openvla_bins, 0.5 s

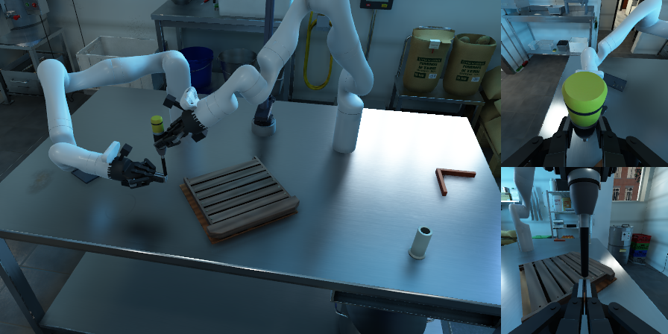R -283 32 1247, 98 21 -8, -19 61 -77, 2. L -247 -79 1153, -81 41 42, 10 -61 79, 31. Camera 914, 0 -79 -61

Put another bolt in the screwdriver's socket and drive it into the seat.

128 128 128 128 128 128 0 126 129 131 128 128 128 1
